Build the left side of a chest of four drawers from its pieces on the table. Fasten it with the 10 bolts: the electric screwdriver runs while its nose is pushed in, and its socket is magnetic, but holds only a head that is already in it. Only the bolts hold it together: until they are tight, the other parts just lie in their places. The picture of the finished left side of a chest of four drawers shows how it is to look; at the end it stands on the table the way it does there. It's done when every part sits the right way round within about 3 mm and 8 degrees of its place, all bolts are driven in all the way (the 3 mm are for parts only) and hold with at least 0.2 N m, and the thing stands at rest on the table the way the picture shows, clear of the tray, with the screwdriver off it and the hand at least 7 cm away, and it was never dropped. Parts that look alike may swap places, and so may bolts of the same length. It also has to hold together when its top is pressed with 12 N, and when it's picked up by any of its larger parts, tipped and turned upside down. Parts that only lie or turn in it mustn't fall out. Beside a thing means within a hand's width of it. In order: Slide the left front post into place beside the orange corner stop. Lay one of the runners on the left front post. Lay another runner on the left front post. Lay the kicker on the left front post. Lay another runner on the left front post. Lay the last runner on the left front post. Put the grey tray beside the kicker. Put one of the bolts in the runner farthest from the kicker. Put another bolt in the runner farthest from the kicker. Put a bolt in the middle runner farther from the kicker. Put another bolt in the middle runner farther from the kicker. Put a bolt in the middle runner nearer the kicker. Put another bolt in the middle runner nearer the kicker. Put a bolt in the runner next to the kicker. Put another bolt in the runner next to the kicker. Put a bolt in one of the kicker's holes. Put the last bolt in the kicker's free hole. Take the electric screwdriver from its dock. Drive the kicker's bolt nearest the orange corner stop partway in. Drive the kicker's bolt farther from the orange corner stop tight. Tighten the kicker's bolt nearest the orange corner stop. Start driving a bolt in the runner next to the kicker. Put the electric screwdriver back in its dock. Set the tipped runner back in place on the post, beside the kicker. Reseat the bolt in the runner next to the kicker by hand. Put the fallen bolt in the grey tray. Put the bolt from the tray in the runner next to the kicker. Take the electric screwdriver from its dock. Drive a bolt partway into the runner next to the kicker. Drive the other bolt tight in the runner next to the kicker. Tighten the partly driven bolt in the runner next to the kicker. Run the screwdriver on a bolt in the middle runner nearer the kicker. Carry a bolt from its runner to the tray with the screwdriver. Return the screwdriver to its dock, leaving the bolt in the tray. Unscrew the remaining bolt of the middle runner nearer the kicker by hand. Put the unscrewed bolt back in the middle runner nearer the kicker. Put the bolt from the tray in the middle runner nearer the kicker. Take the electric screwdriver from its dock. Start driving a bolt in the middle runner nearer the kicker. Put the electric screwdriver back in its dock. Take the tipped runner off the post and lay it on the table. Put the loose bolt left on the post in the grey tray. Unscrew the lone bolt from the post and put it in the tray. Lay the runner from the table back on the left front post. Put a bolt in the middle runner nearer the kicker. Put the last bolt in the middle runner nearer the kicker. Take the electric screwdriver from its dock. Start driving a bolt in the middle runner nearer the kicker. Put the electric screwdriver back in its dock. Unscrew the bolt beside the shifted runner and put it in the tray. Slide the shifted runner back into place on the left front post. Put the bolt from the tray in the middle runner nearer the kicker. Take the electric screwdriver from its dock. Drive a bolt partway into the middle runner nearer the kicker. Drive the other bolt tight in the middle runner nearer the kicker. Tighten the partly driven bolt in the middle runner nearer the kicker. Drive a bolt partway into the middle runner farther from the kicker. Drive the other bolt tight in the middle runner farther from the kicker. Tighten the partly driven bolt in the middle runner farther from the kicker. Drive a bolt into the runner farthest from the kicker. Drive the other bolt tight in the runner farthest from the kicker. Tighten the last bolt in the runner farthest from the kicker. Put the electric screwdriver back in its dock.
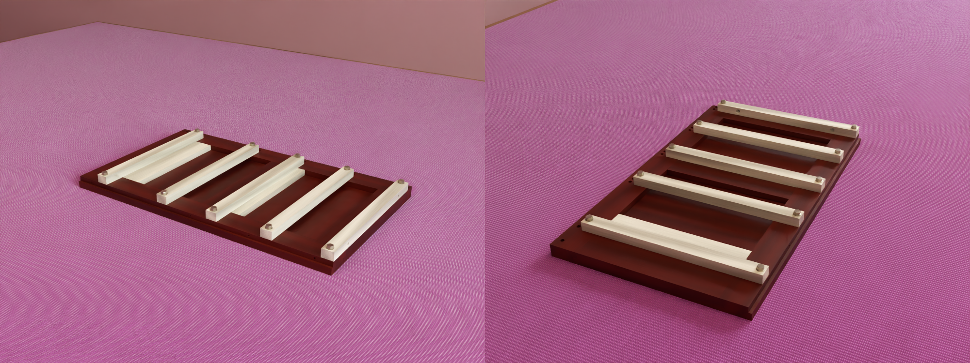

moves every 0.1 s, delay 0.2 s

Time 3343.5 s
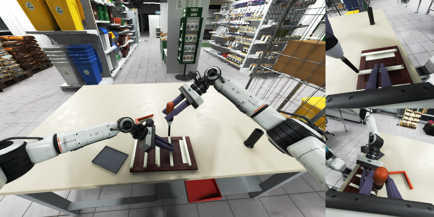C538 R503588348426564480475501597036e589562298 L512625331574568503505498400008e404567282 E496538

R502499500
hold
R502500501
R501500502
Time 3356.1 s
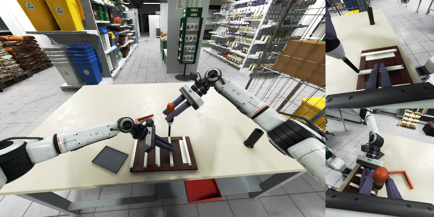C538 R504589348426564480475501597036e590563297 L512625331574568503505498400008e404567283 E496538

hold
R500505500
hold
hold
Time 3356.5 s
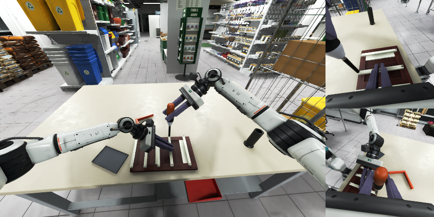C538 R504589348426564480475501597036e590563297 L512625331574568503505498400008e404567283 E496538

hold
hold
R501505500
hold
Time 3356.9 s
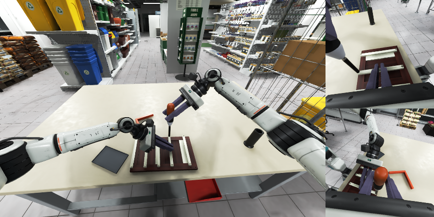C538 R504590348426564480475501597036e590563297 L512625331574568503505498400008e404567283 E496538

hold
hold
hold
R500505501
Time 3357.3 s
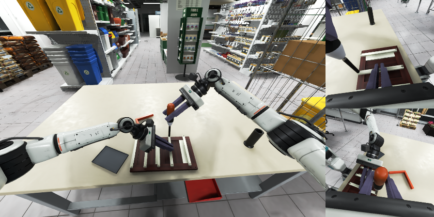C538 R504590348426564480475501597036e590563297 L512625331574568503505498400008e404567283 E496538

hold
hold
hold
hold
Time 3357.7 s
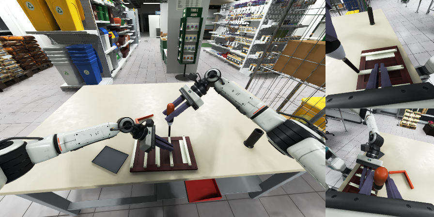C538 R504590348426564480475501597036e589563297 L512625331574568503506498400008e404567283 E496538

hold
hold
hold
hold
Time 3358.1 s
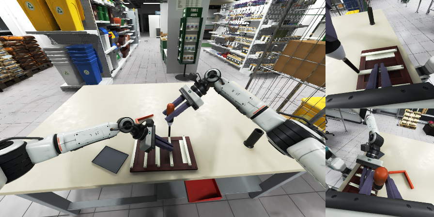C538 R504590348426564480475501597036e589563297 L512625331574568503505498400008e404567283 E496538

hold
hold
hold
hold
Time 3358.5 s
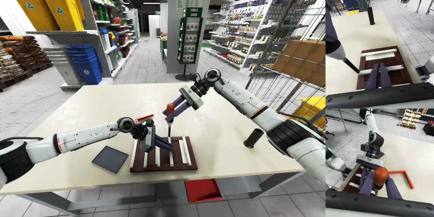C538 R504590348426564480475501597036e589563297 L512625331574568503505498400008e404567283 E496538

R500504500
hold
hold
hold
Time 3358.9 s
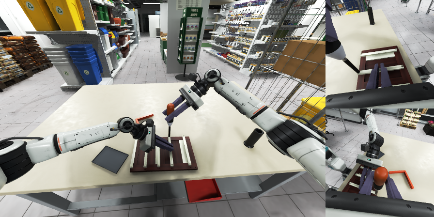C538 R504590348426564480475501597036e589563297 L512625331574568503506498400008e404567283 E496538

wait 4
R500502500
R500501500
hold
hold
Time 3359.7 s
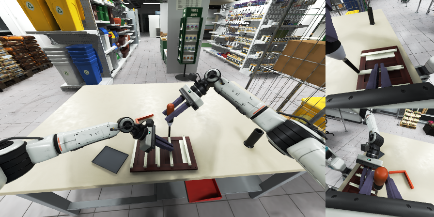C538 R504590348426564480475501597036e589563297 L512625331574568503505498400008e404567283 E496538

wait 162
R501503500
hold
R501504500
hold
R500505500
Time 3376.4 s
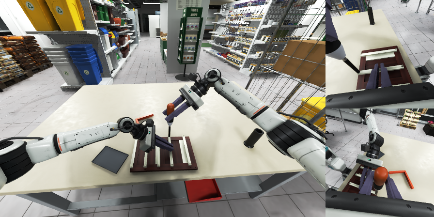C538 R504590348426564480475501597036e590563297 L512625331574568503506498400008e404567283 E496538

hold
R501505500
hold
hold
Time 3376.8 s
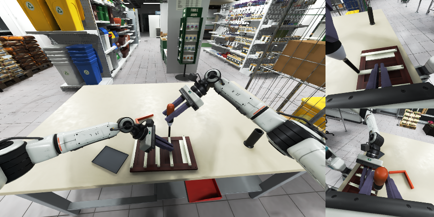C538 R504590348426564480475501597036e590563297 L512625331574568503506498400008e404567283 E496538

R500505500
hold
hold
hold
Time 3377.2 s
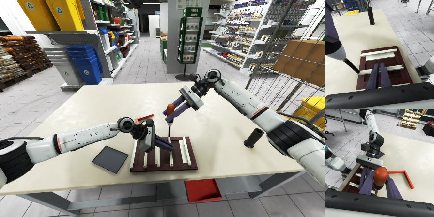C538 R504591348426564480475501597036e590563297 L512625331574568503506498400008e404567283 E496538

hold
hold
R500505500
hold
